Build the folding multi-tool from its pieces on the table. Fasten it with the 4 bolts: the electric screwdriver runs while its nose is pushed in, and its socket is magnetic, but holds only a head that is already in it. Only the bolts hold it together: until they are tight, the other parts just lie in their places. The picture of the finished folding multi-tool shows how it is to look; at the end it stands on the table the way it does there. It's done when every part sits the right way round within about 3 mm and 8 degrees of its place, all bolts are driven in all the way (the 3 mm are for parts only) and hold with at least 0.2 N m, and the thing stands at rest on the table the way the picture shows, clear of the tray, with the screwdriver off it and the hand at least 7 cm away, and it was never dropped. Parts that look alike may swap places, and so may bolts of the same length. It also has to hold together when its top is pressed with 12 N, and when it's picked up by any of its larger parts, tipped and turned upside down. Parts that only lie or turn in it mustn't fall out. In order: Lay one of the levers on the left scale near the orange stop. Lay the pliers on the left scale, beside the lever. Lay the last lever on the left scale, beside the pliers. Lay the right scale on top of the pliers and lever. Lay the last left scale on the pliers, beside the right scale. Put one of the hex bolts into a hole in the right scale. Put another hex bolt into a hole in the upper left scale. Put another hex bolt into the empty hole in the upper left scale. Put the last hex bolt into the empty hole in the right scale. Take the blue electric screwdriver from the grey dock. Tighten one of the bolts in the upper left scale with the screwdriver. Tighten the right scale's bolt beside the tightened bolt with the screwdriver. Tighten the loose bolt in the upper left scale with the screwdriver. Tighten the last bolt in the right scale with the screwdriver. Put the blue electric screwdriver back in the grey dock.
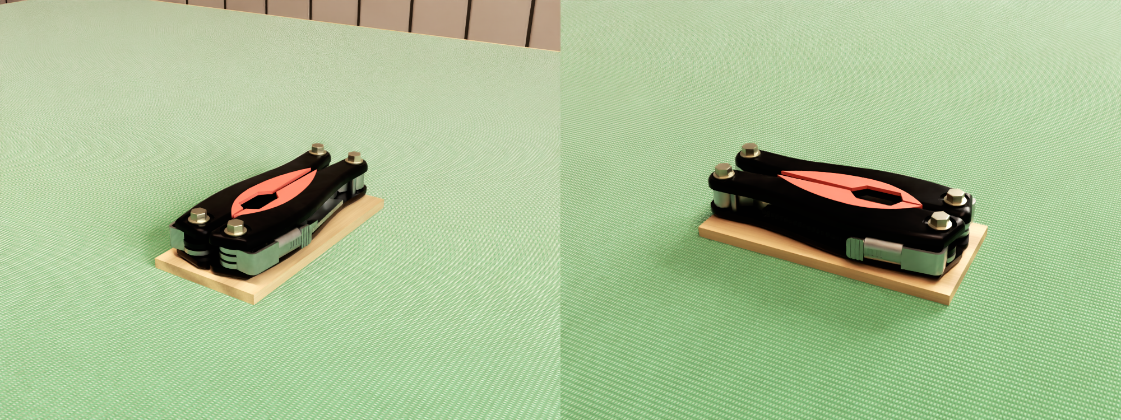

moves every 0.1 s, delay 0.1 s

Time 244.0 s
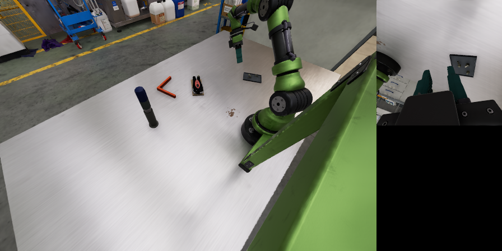C558 R581607429536579450541535584032e566534384

R547510504503511471500
R541512504504509473500
R533514504504507476500
R522515503504505482500
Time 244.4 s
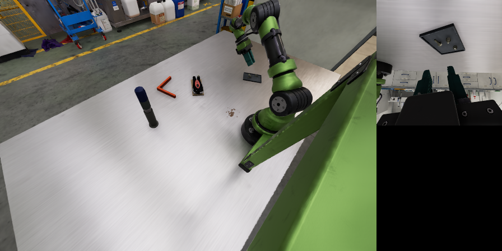C558 R598612430557563447562510578032e564544390

R513514502503504487500
R505509501
R501504500500500498500
hold
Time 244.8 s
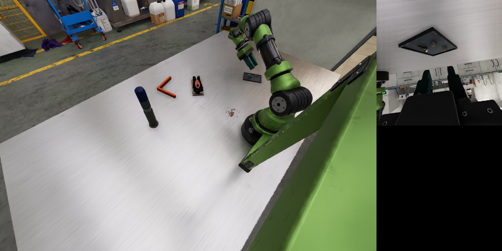C558 R602616431562557446565501576032e563549392

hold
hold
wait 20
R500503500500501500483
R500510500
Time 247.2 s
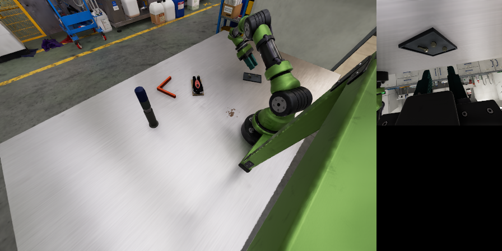C558 R602616431562557446565501576032e563549392

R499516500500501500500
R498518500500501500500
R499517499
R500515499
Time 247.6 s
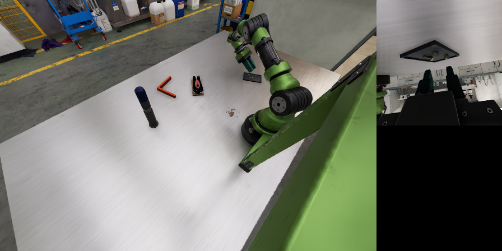C558 R601623431561557445566501575015e563554394

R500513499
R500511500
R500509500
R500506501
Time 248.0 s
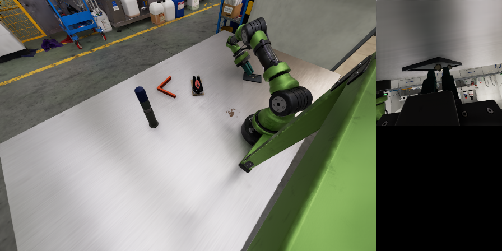C558 R601628430561557445566501575015e563556395

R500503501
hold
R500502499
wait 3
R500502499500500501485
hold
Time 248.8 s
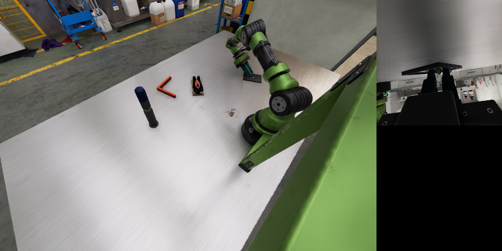C558 R601629431562557445566500575015e563557395

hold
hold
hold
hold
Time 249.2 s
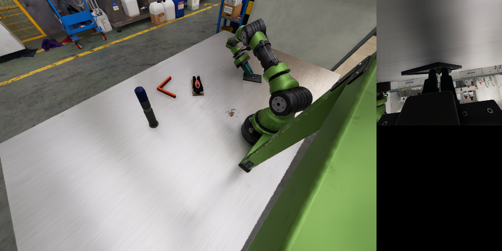C558 R601629431561557445566500575011e563557395

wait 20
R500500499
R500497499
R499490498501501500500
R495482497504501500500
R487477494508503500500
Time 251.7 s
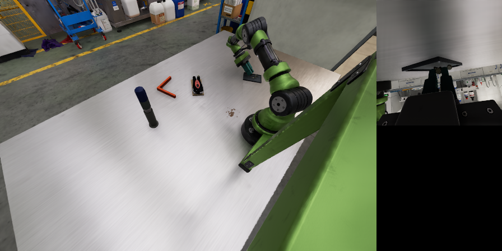C558 R601625430561558446567499574011e563552393

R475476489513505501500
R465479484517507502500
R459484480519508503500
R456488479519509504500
